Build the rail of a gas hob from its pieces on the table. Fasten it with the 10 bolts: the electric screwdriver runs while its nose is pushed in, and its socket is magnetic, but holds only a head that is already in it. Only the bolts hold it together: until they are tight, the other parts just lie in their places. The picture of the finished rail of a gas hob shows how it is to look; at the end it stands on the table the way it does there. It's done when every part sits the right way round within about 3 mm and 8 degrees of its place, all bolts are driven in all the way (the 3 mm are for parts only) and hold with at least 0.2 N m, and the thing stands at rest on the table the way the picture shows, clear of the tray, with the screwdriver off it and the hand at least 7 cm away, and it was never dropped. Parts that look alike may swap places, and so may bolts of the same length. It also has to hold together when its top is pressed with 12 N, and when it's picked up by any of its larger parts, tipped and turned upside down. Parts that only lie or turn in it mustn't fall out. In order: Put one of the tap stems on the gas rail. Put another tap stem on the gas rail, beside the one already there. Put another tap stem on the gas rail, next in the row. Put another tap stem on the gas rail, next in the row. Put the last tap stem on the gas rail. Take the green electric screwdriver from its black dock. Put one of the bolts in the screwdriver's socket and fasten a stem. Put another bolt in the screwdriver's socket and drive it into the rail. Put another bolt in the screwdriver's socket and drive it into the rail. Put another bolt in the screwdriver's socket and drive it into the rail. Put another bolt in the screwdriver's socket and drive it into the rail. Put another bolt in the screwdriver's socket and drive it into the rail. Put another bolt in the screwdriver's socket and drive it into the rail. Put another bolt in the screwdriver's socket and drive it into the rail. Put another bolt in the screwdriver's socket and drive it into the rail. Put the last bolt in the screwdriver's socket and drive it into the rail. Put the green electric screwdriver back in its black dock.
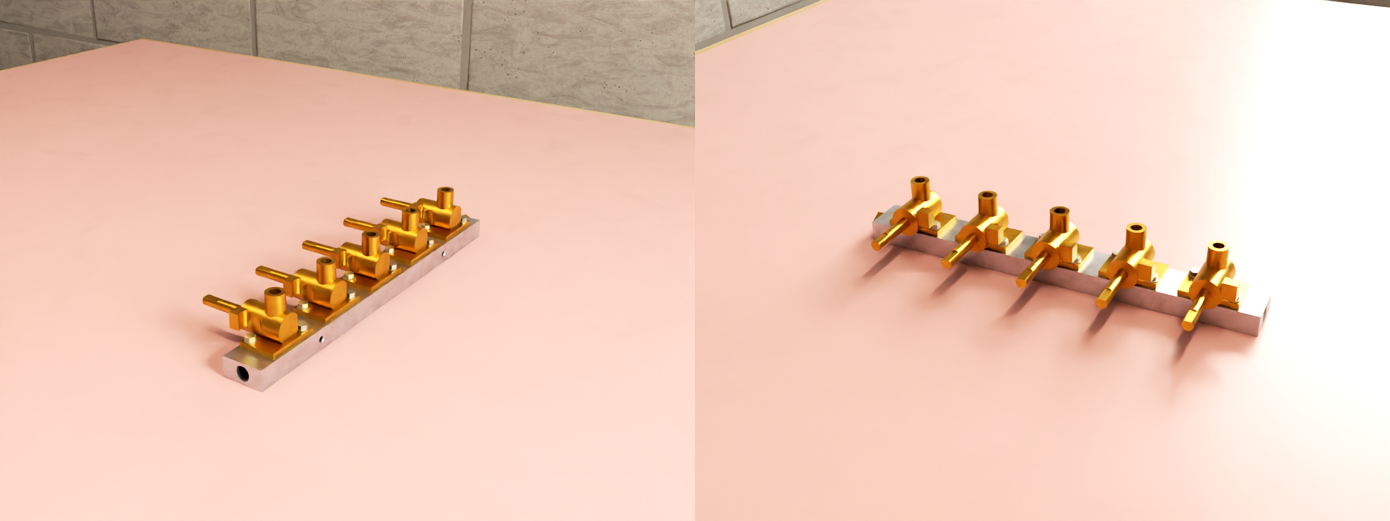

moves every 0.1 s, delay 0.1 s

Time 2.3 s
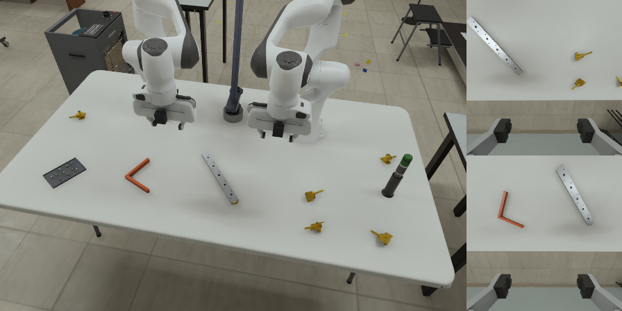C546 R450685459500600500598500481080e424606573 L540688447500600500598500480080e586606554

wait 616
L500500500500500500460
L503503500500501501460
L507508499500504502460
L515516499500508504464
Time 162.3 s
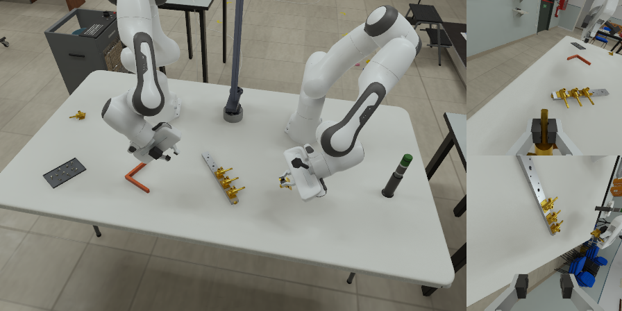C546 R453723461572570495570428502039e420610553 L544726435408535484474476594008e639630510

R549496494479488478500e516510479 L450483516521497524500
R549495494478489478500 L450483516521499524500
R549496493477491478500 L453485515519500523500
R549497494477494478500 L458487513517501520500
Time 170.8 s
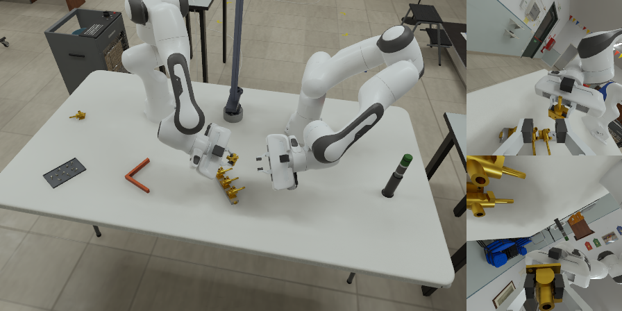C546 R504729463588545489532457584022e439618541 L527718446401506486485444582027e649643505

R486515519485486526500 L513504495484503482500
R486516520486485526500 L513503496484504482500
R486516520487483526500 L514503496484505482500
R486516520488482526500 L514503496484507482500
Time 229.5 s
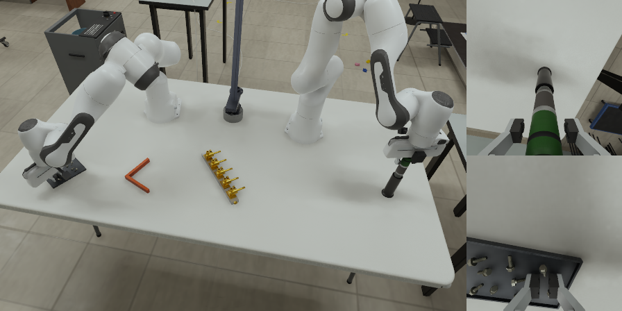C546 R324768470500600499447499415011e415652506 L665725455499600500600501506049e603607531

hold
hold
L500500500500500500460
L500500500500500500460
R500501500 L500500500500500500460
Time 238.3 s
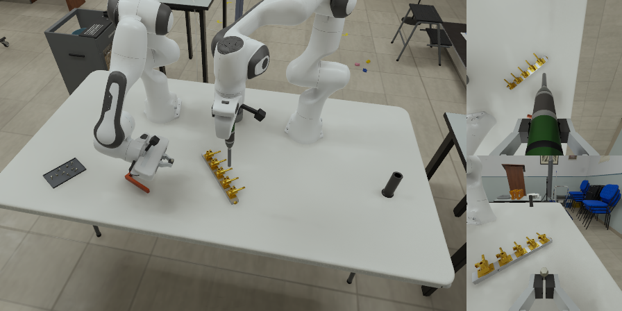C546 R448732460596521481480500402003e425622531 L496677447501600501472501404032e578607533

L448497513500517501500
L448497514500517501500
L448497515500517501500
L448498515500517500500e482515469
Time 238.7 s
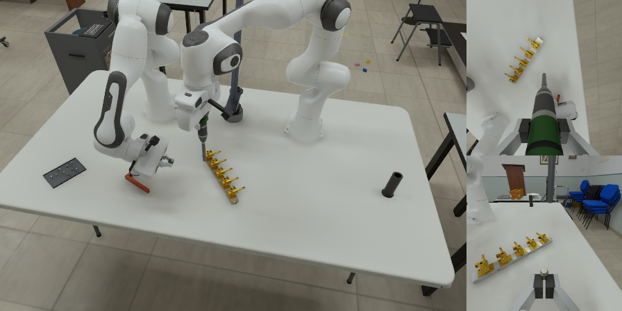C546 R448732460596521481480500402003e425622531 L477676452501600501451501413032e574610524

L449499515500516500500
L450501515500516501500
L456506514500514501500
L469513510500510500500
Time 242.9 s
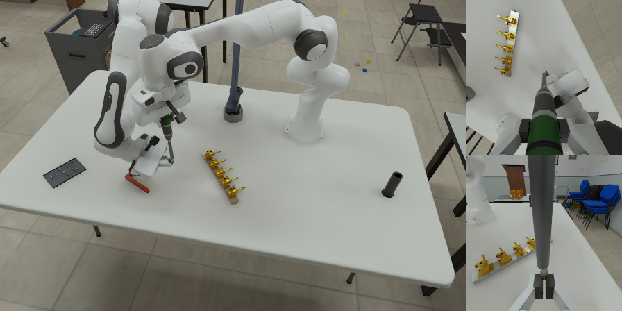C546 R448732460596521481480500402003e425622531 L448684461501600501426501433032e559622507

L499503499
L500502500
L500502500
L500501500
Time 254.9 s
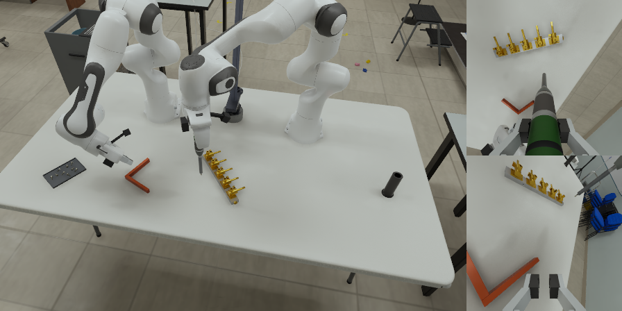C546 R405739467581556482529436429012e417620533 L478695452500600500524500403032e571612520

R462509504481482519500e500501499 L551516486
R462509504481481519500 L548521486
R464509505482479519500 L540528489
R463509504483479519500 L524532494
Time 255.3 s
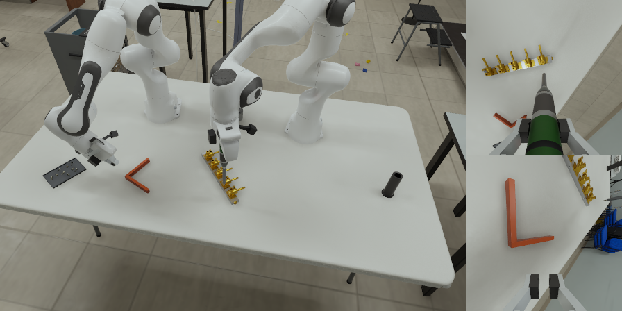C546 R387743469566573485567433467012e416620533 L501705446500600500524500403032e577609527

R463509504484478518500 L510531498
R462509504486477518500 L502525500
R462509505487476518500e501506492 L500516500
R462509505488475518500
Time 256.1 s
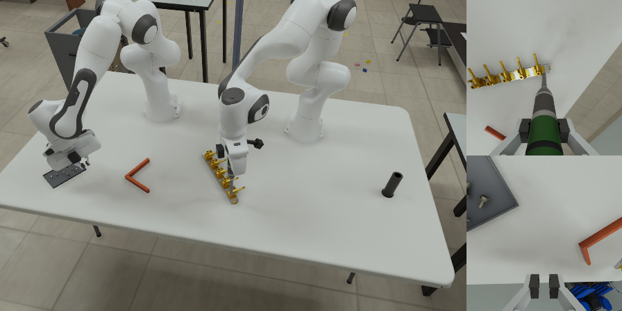C546 R355750474532594490584477549012e413624527 L504717445500600500524500403032e576610522

R463508504494472517500e499510488
R463512504496473516500
R467517504498475515500
R476523503499482511500
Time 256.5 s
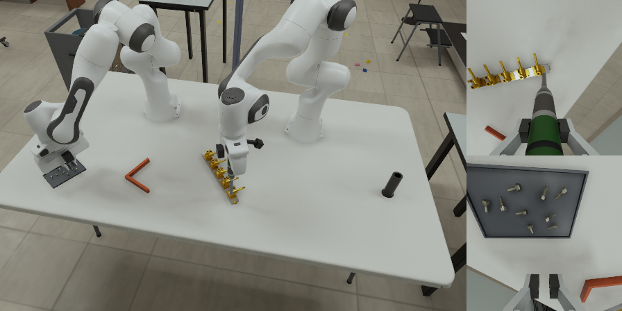C546 R339755475513599493560498580012e411630522 L504717445500600500524500403032e576610522

R486525502500489507500
R493522502
R498515501
hold
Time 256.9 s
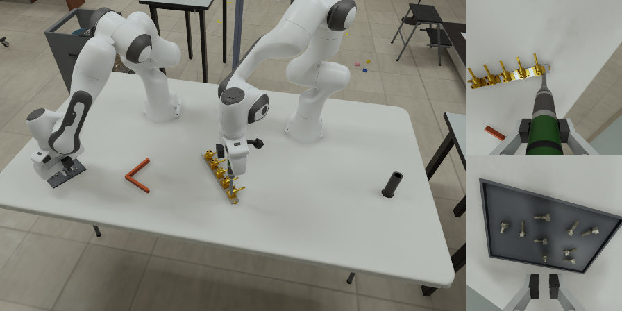C546 R335763476508599494551501586012e409635517 L504717445500600500524500403032e576610522

R501502499
R501500499499500500500
hold
hold
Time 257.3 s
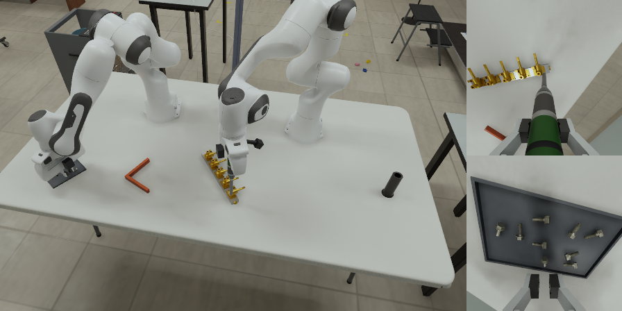C546 R335764476508599493551502586012e408636516 L504717445500600500524500403032e576610522

hold
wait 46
R500502500 L499500500
R500505500500501500500 L499501500
R500507500 L499502500
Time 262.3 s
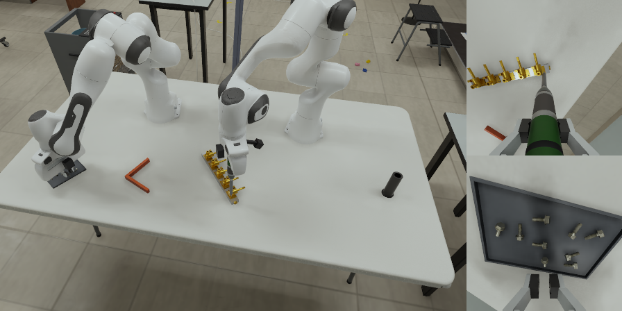C546 R335765476508599493552502585012e408636516 L504717445500600500524500403032e576610522

R499507500 L500502500
R499505500 L500503500
R500504501 L500503500
R501503500 L500503500
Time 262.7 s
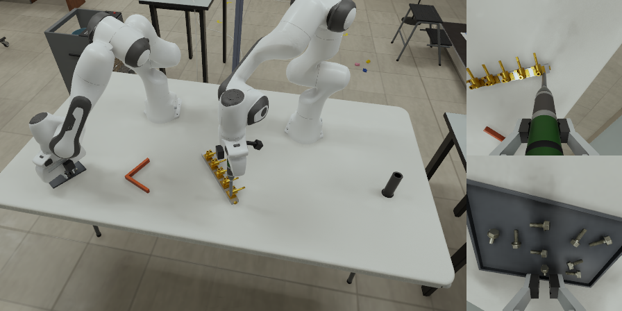C546 R335768476508599493552502585012e407637515 L504718445500600500524500403032e576610521

L501502500
R500501500 L501502500
R500501500 L500502500
R500501500500500500488
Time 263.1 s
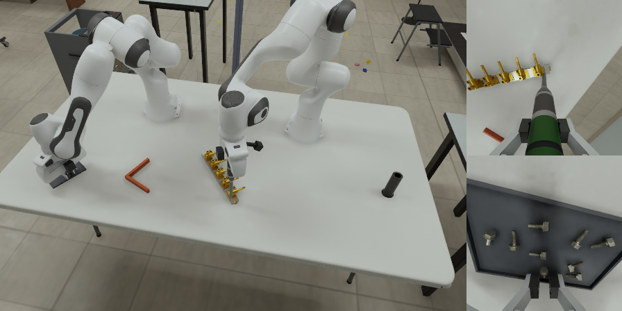C546 R335768476508599493552502585012e407638515 L504719445500600500524500403032e576611520

L500501500
L500500500
hold
hold
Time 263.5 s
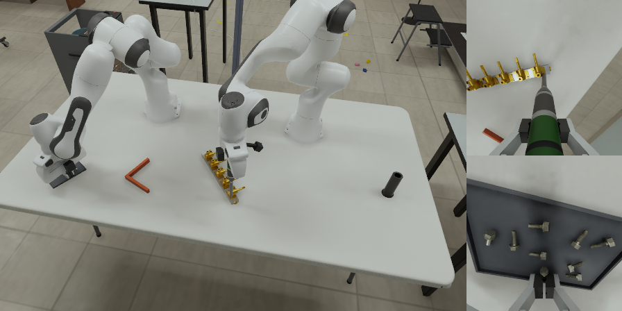C546 R335768476508599493552502585003e407638515 L504720445500600500524500403032e576611520

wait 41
R500499500 L500500500
R500494500 L500501500
R502486500500502500500e508492505 L500503500
R506476499501505498500 L500504500
R515473498501510495500 L500505500
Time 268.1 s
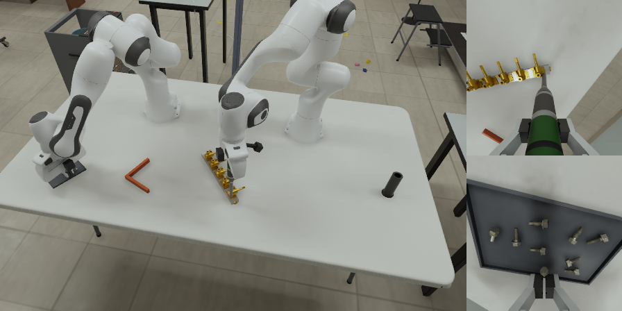C546 R335766476508599493553502585003e408636516 L504721445500600500524500403032e576611519

R527475497502519490500 L500504500
R538482495503525486500 L500505500
R543486494504528485500
R544489494505528484500e510488512 L501504501
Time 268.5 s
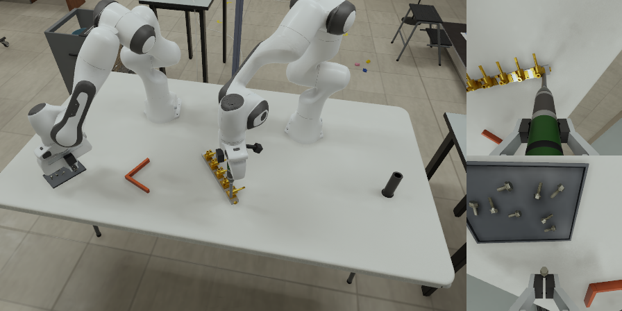C546 R346756475519598492573492568003e413628523 L504722445500600501524501403032e575611518

R544490494507528484500
R543491494509527483500
R544490494509527483500
R544490494510527483500 L500504500
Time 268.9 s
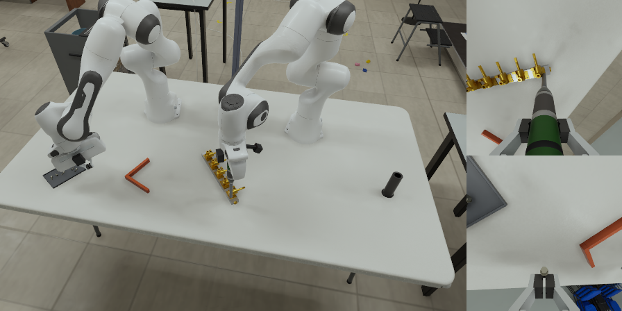C546 R367751472539592489590465525003e417622530 L504722445500600500524500403032e575611519

R544490495512526483500
R543491495513524483500e506495508
R543491494514524483500 L501504501
R543491493515523483500
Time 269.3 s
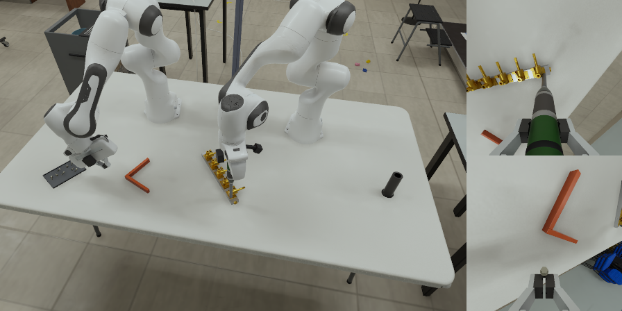C546 R386746469555582486581443483003e419619534 L504722445500600501524501403032e575611518

R543490493516522482500
R544490494517522482500
R543489495519521482500 L500504500
R543489495520519482500
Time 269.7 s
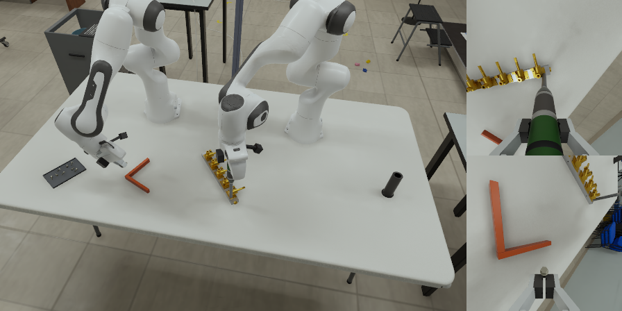C546 R402743467568572484556435448003e419618536 L504722445500600500524500403032e575611518

R541489494520518482500
R542489494520518482500e507500501
R542489494521517482500
R542490494523515482500 L501504501
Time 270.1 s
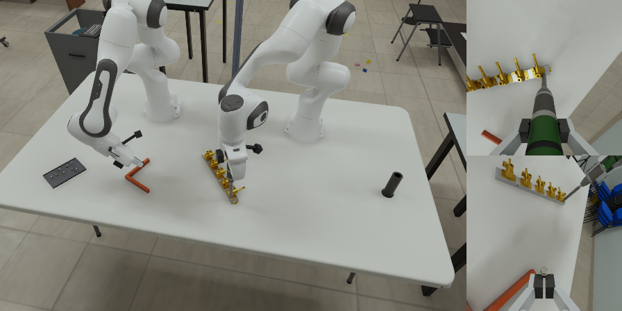C546 R420738464580557483520447418003e421617537 L504723445500600501524501403032e575612518

R542490495523513482500
R541491496523512483500
R537491496521511484500 L500504500
R530493497518508486500
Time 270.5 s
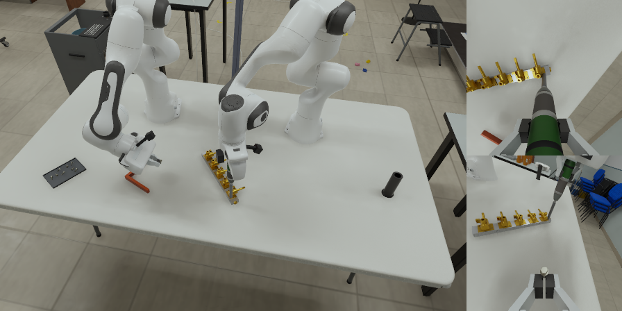C546 R440733461590539482488482402003e424618537 L504723445500600500524500403032e575612518

R520496498512505490500
R511498498507503495500 L501504501
R504499498502501498500
hold
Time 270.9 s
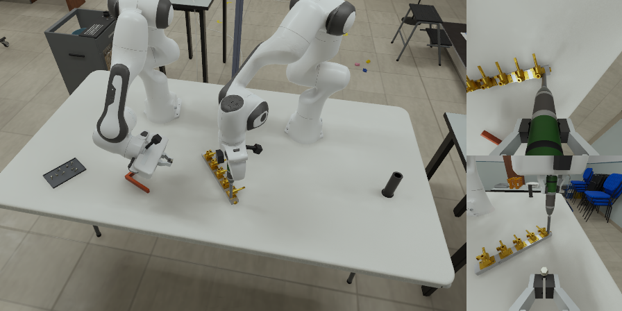C546 R447732460593532481480499402003e425619536 L504723445500600501524500403032e575612518

hold
hold
L500504501
hold
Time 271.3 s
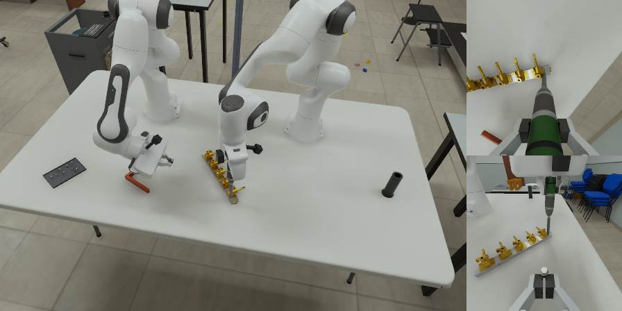C546 R447732460593531481480499402003e425619535 L504723445500600500524500403032e575612518

hold
hold
hold
hold
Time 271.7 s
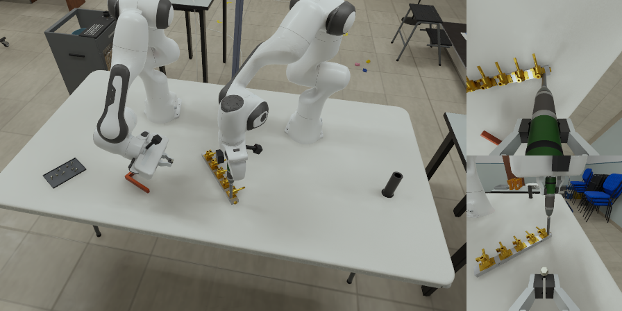C546 R447732460593531481480499402003e425619535 L504723445500600500524500403032e575612518

hold
hold
hold
hold
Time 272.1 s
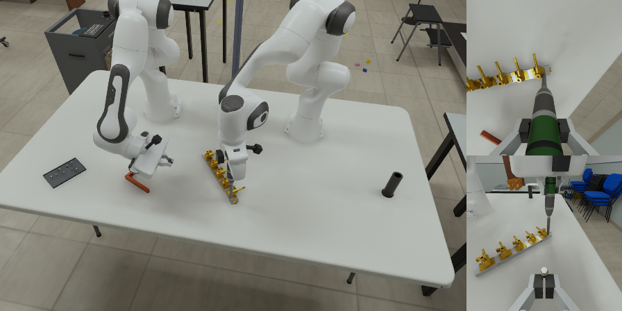C546 R447732460593531481480499402003e425619535 L504723445500600500525500403032e575612518

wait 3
L500502500
L500499500
L501496501
L501492501
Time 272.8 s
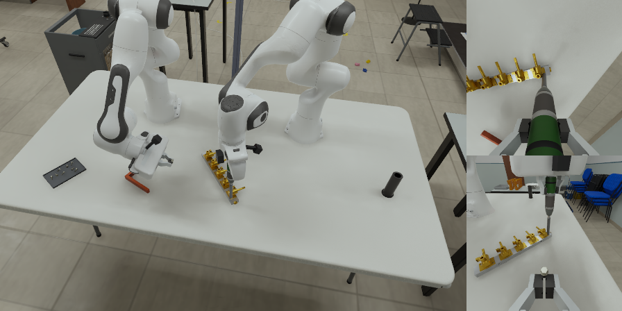C546 R447732460593531481480499402003e425619535 L504723445500600501525500403032e575612518

L500487500
L500483500
L500482500
L500482500
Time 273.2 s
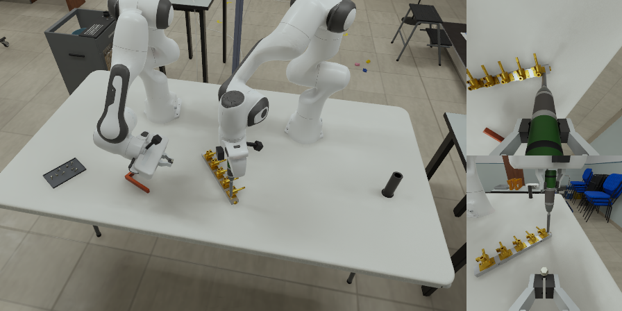C546 R447732460593531481480499402003e425619535 L504719446500600500524500403032e576610521

L499483500
L500486500
L500489500
L500493499
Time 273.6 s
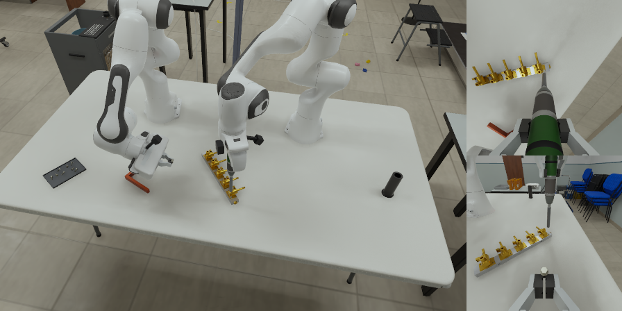C546 R447732460593531481480499402003e425619535 L504711446500600500524500403032e577609525

L500495499
hold
hold
hold
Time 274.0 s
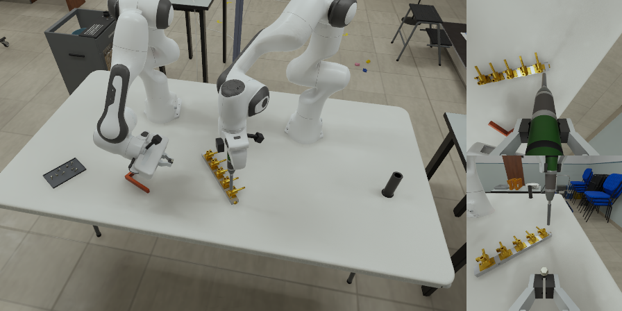C546 R447732460593531481480499402003e425619535 L504710446500600500524500403032e577609525

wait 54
L500497500
L500492500
L496487501500502500500
L488482503500504500500
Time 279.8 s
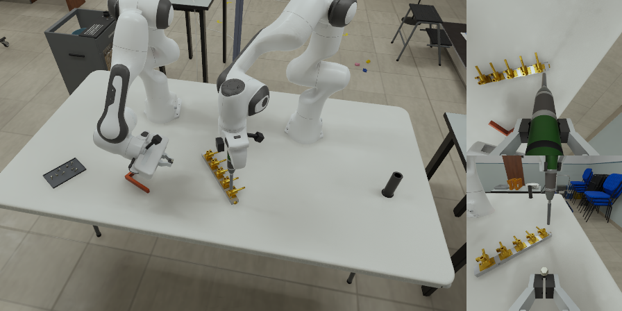C546 R447732460593531481480499402003e425619535 L504709446500600500524500403032e578609526

L478479506500507500500
L468476509500510500500
L460476512500512500500
L456476513500513500500
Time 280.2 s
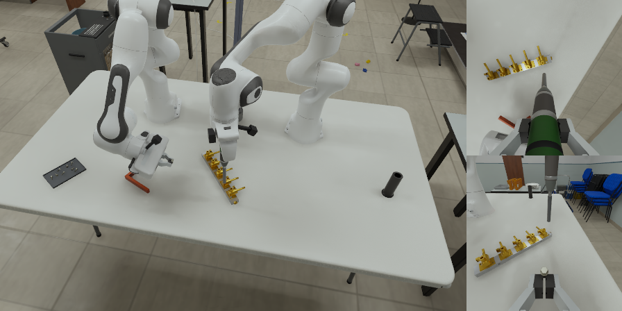C546 R447732460593531481480499402003e425619535 L495700448500600500515500401032e576609526

L456477512500514500500
L456477512500514500500
L456477512500514500500
L456477513500514500500
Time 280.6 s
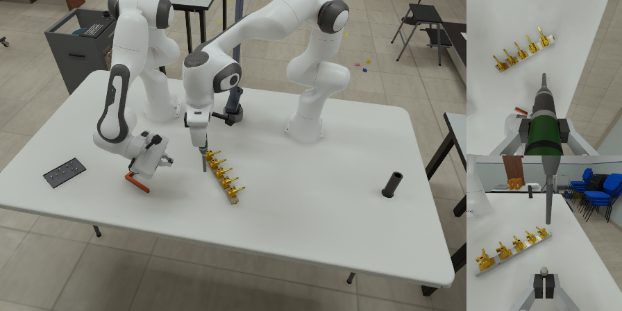C546 R447732460593531481480499402003e425619536 L477690453501600500494500400032e571611521

L456478513500513500500
L456481512500513501500
L461487511500512501500
L470497508500510500500
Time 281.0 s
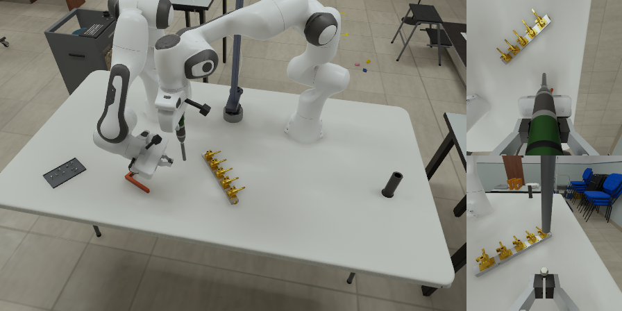C546 R447732460593531481480499402003e425619536 L458681458501600500474500403032e563617514

L480505506500507500500
L490510503
L497508501
L500504500
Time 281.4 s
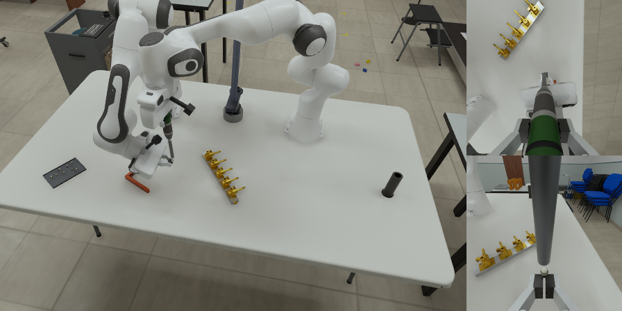C546 R447732460593531481480499402003e425619536 L449682461501600500464501407032e557621510

hold
hold
L500499500
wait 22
L499501500
L499502499
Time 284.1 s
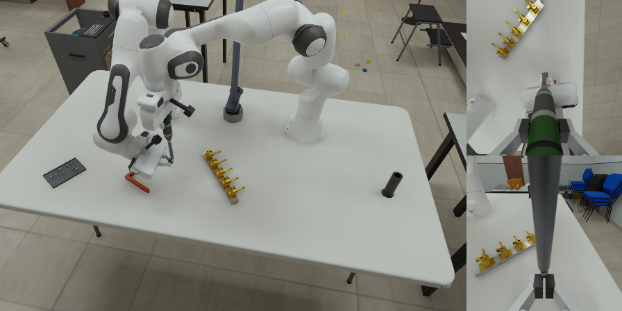C546 R447732460593531481480499402003e425619535 L449684461501600500464500407032e557621510

L500503499
L500502500
hold
L500501500
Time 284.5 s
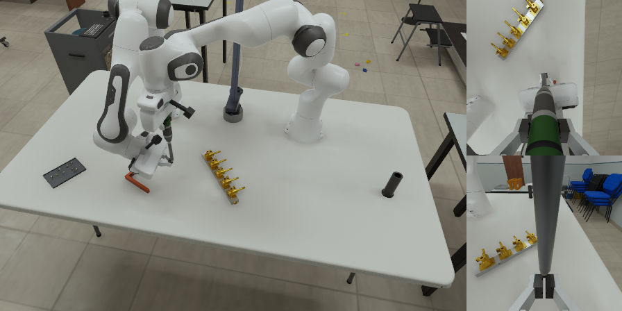C546 R447732460593531481480499402003e425619535 L448685461501600500464500407032e557622510

L500502500
L500502500
L500502500
hold
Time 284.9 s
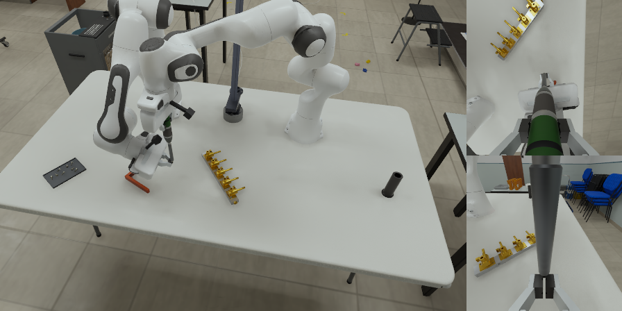C546 R447732460593531481480499402003e425619535 L448686461501600500464501407032e557622510

hold
hold
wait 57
R500500500500500500514
R500500500500500500509
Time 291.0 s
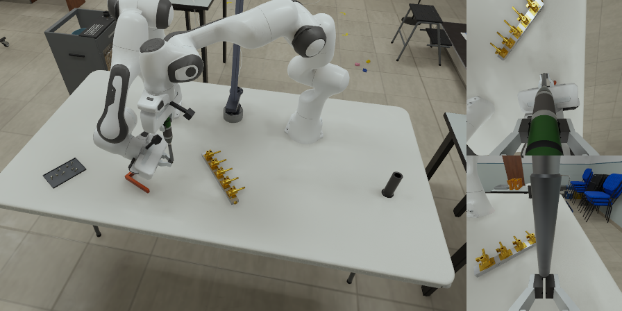C546 R447732460593531481480499402003e425619535 L448686461500600500464501407032e557622510

hold
hold
hold
hold
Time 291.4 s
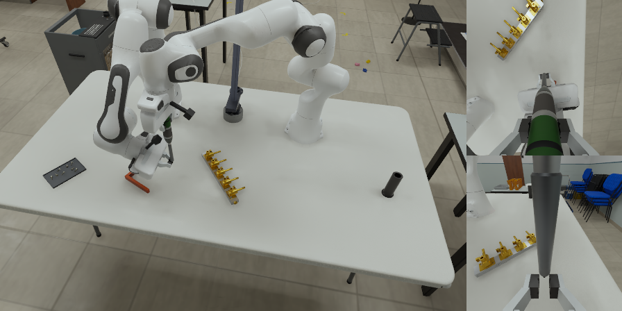C546 R447732460593531481480499402012e425619535 L448686461501600500464500407032e557622510

hold
R496500501
R491500502
R479500504499500501500
R467501505497499503500e494500499
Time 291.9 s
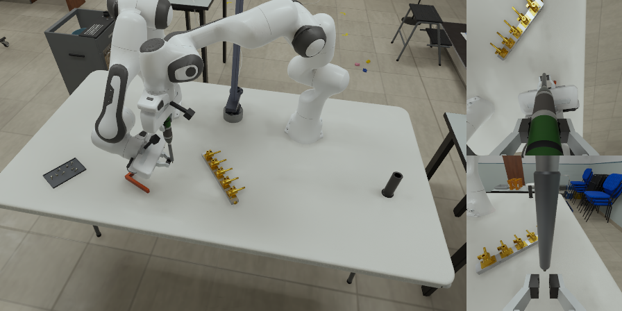C546 R445732461593531481480499402012e425619535 L448686461501600500464500407032e557622510

R456503506492497508500 L504500500
R452506506487494513503 L510502499e508496500
R447508504482491517500 L520505497
R446510503480488520500 L532508496
